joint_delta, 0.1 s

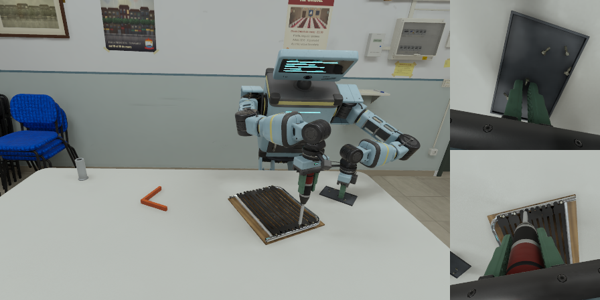R joints 118 12 -79 57 -96 99 21, 636 -104 194, -1 0 -100, 39 -92 0, 37. L joints 87 43 -79 123 -115 93 -48, 390 160 15, 0 0 -100, -81 58 0, 9. Torso joints 385. Base. Camera 1411 -408 654, -92 2 -38, 1 100 2

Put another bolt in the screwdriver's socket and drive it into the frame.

R501500501500501501500490 L500500500500500500500497 B500500500
